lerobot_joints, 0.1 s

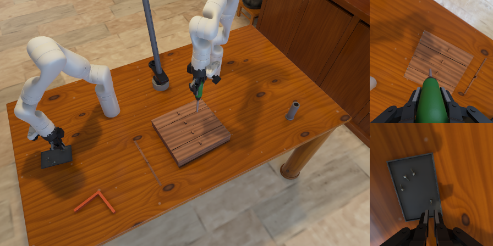R joints -34 37 47 126 -46 41 5, 199 -626 818, 2 7 -100, -94 33 0, 9. L joints 20 19 -30 86 9 77 -81, 375 39 1076, 1 -2 -100, 50 -87 2, 38. Camera 1078 -391 1966, -51 27 -82, 45 89 1
{"right_j1.pos": -33.8, "right_j2.pos": 36.8, "right_j3.pos": 46.9, "right_j4.pos": 125.9, "right_j5.pos": -45.8, "right_j6.pos": 41.0, "right_j7.pos": 5.0, "right_grip.pos": 10, "left_j1.pos": 20.4, "left_j2.pos": 18.5, "left_j3.pos": -30.2, "left_j4.pos": 85.5, "left_j5.pos": 9.0, "left_j6.pos": 77.2, "left_j7.pos": -81.0, "left_grip.pos": 44}

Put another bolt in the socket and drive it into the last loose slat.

{"right_j1.pos": -34.8, "right_j2.pos": 37.6, "right_j3.pos": 45.5, "right_j4.pos": 126.5, "right_j5.pos": -47.6, "right_j6.pos": 39.4, "right_j7.pos": 6.5, "right_grip.pos": 11, "left_j1.pos": 20.4, "left_j2.pos": 18.5, "left_j3.pos": -30.2, "left_j4.pos": 85.4, "left_j5.pos": 9.0, "left_j6.pos": 77.4, "left_j7.pos": -81.0, "left_grip.pos": 0}
